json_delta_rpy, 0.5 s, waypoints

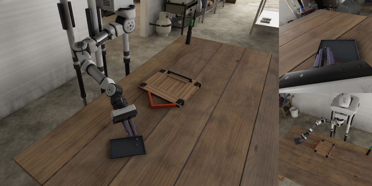R 694 -565 37, 78 -44 -45, -49 -87 0, 11. Base. Camera 1023 -1006 672, -44 67 -60, 83 56 0

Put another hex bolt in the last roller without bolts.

{"arm": {"position": {"x": 29.6, "y": -14.7, "z": -18.9}}, "base": {"forward": 0.0, "left": -0.2, "turn_left": 0.0}}
